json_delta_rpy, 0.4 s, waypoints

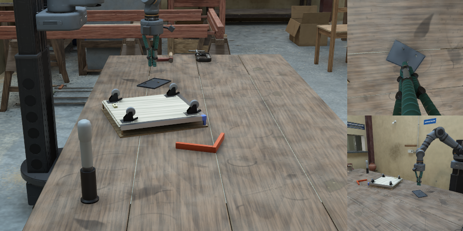R 513 -266 99, 0 1 -100, -66 75 1, 9. Base. Camera 615 -2563 649, 0 94 -33, 100 0 -1

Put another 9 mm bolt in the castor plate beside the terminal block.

{"arm": {"position": {"x": -1.0, "y": 0.1, "z": 37.0}, "rotation": {"roll": -0.1, "pitch": 0.1, "yaw": 0.0}, "grip": 0.06}, "base": {"forward": 0.0, "left": -0.1, "turn_left": 0.0}}
